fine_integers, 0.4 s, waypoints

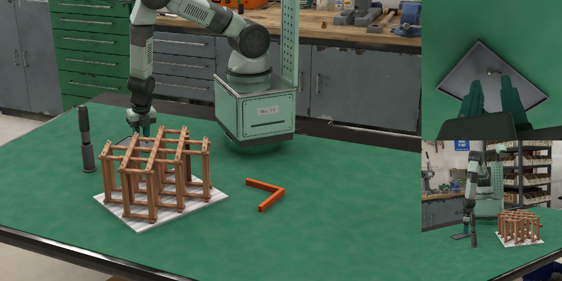R 376 -123 32, 4 -19 -98, 99 14 1, 25. Camera 739 1894 896, -27 -88 -40, -95 31 -3
37598,-12299,3249,19559,22537,-1735,2456

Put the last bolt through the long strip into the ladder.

37278,-12067,3362,13677,24000,-2719,2456
